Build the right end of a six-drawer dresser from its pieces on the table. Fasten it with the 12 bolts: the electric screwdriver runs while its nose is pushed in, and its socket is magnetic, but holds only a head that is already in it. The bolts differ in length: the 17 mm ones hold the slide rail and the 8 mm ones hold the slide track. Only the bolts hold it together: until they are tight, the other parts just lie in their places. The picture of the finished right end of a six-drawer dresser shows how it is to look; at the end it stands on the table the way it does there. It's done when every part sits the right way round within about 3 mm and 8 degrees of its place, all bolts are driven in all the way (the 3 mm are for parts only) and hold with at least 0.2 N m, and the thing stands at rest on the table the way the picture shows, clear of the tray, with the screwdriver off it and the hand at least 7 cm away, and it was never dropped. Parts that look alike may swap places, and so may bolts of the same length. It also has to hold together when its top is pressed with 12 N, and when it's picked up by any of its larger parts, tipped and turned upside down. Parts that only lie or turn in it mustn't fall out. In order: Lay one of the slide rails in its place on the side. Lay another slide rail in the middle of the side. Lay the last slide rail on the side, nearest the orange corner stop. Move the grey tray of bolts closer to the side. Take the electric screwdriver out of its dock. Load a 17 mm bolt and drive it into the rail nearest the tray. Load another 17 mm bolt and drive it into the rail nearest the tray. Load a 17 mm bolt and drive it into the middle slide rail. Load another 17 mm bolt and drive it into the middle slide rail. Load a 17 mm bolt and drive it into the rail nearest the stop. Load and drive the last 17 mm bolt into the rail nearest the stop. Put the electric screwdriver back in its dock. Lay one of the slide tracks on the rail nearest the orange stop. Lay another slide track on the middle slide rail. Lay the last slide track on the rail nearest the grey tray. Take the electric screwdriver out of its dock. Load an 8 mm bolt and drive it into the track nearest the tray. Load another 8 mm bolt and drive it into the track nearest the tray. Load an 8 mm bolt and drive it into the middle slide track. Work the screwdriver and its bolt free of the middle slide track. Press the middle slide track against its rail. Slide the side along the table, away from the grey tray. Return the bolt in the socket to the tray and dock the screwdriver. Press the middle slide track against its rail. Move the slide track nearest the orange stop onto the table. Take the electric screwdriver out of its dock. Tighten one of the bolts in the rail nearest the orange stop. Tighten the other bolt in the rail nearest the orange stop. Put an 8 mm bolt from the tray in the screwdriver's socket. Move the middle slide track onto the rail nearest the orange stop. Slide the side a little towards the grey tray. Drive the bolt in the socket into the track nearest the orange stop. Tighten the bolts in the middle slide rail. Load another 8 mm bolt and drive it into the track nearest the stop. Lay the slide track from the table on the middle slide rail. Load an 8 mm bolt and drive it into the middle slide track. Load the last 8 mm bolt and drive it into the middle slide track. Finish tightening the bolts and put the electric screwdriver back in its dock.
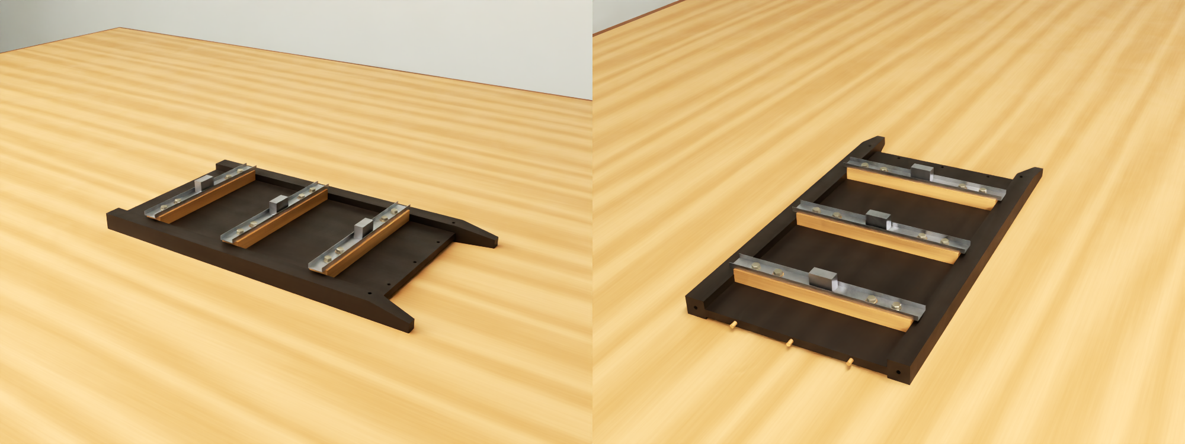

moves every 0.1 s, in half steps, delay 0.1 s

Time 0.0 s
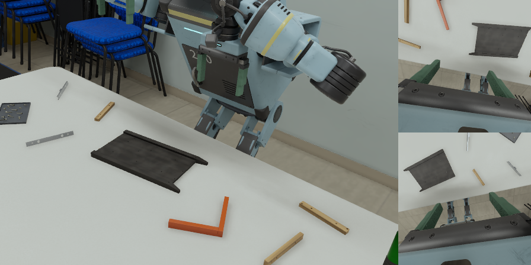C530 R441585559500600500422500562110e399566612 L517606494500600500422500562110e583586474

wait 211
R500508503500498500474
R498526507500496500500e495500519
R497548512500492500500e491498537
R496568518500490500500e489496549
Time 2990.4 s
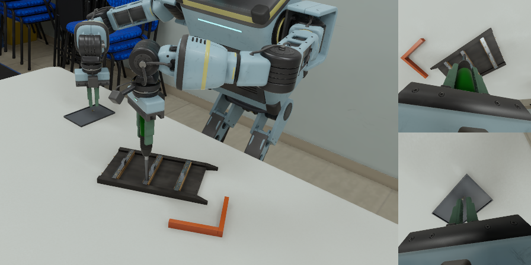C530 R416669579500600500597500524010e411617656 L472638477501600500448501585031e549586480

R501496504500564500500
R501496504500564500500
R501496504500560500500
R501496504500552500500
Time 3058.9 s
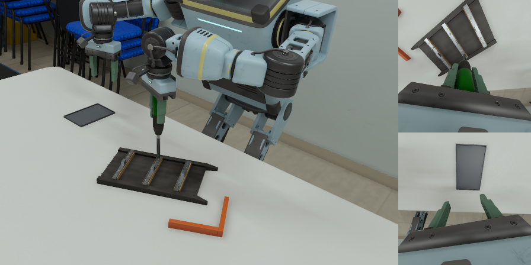C530 R426643581500600500408500540070e407607653 L478638503501600500448501585031e550588480

hold
hold
hold
hold
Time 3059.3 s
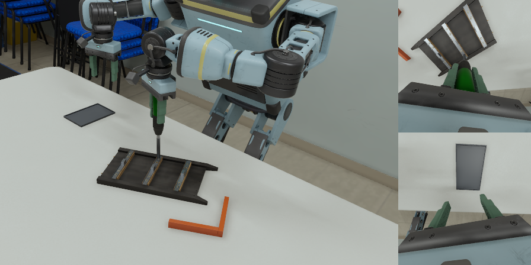C530 R426643581500600500408500540070e407607653 L478638503501600500448501585031e550588480

hold
hold
hold
hold
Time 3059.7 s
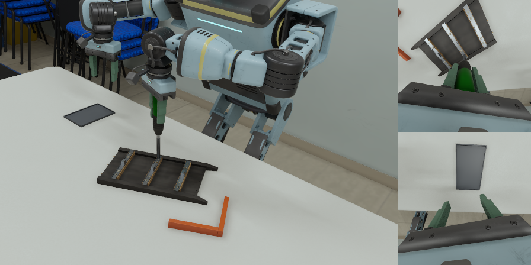C530 R426643581500600500408500540070e407607653 L478638503501600500448501585031e550588480

hold
hold
hold
hold
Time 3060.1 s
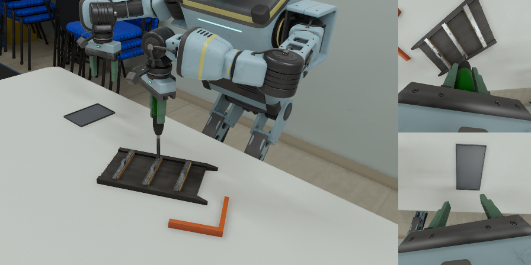C530 R426643581500600500408500540070e407607653 L478638503501600500448501585031e550588480

hold
hold
hold
hold
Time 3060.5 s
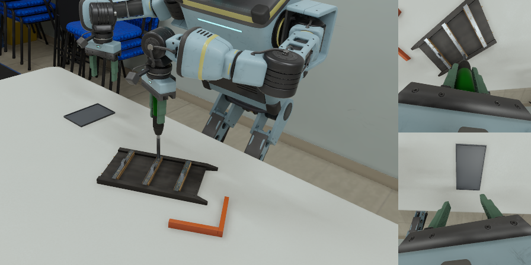C530 R426643581500600500408500540070e407607653 L478638503501600500448501585031e550588480

hold
hold
hold
hold
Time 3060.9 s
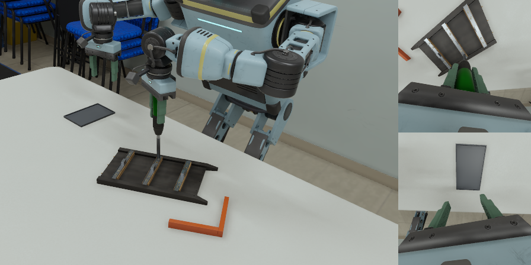C530 R426643581500600500408500540070e407607653 L478638503501600500448501585031e550588480

hold
hold
hold
hold
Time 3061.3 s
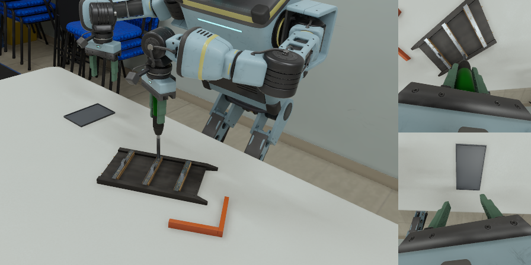C530 R426643581500600500408500540070e407607653 L478638503501600500448501585031e550588480

hold
hold
hold
hold
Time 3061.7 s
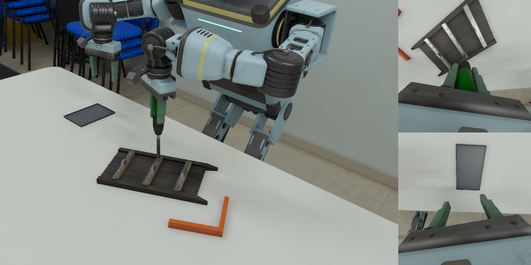C530 R426643581500600500408500540070e407607653 L478638503501600500448501585031e550588480

hold
L500502500
L500504500
L503506500
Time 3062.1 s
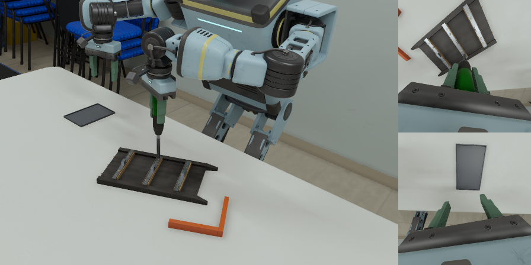C530 R426643581500600500408500540070e407607653 L478638503501600500448501585031e550588480

L503508500
L502510499
hold
L500508500
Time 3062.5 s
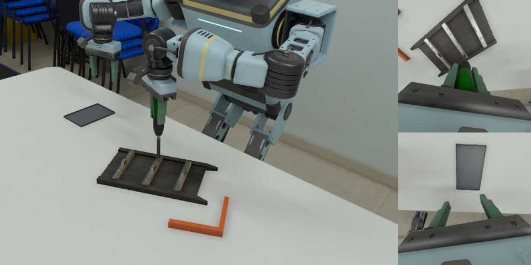C530 R426643581500600500408500540070e407607653 L478638503500600500448500585031e551588479

L500508500
hold
L502508499
hold
